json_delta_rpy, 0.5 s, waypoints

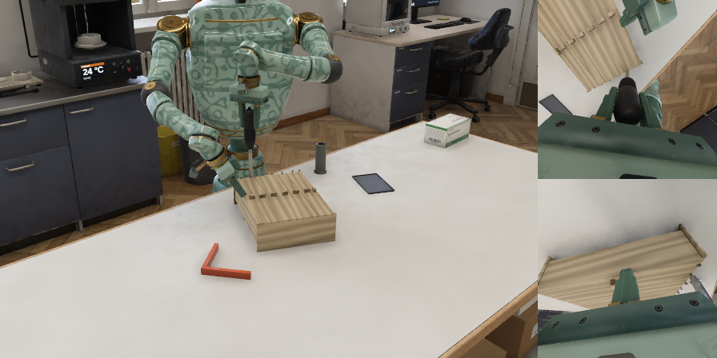R 568 -75 101, -4 51 -86, -100 -9 0, 0. L 441 -29 271, 0 0 -100, -58 -81 0, 35. Base. Camera 2092 -255 834, -90 16 -41, 17 99 0

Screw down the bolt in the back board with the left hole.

{"right": {"position": {"x": -0.7, "y": 0.6, "z": -4.2}, "rotation": {"roll": -0.3, "pitch": 0.4, "yaw": 0.3}}, "left": {"position": {"x": 1.0, "y": 0.8, "z": 0.5}, "rotation": {"roll": 0.0, "pitch": -0.2, "yaw": 0.0}, "grip": 0.00}, "base": {"forward": 0.3, "left": -0.2, "turn_left": 0.0}}
